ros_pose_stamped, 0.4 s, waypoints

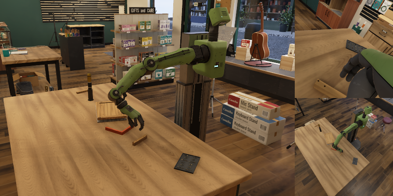R 198 -663 91, 0 17 -99, 89 45 8, 49, tips 15 15 125, 24 79 126, 6 79 126, -10 40 66. Base. Camera 1382 -1263 750, -82 46 -34, 49 87 1
pose: {position: {x: 0.1976, y: -0.6631, z: 0.0914}, orientation: {x: -0.520, y: -0.850, z: -0.072, w: 0.045}}
gripper: {position: 0.0495}
thumb: {thumb_x: 0.0152, thumb_y: 0.0148, thumb_z: 0.1245}
index: {index_x: 0.0235, index_y: 0.0792, index_z: 0.1258}
middle: {middle_x: 0.0063, middle_y: 0.0793, middle_z: 0.1255}
ring: {ring_x: -0.0102, ring_y: 0.0403, ring_z: 0.0663}
base: {forward: 0.0000, left: 0.0000, turn_left: 0.000}

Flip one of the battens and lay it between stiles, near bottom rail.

pose: {position: {x: 0.1939, y: -0.6632, z: 0.0458}, orientation: {x: -0.531, y: -0.847, z: -0.025, w: 0.022}}
gripper: {position: 0.0496}
thumb: {thumb_x: 0.0152, thumb_y: 0.0146, thumb_z: 0.1245}
index: {index_x: 0.0235, index_y: 0.0794, index_z: 0.1258}
middle: {middle_x: 0.0063, middle_y: 0.0794, middle_z: 0.1255}
ring: {ring_x: -0.0102, ring_y: 0.0397, ring_z: 0.0657}
base: {forward: 0.0001, left: 0.0000, turn_left: 0.000}
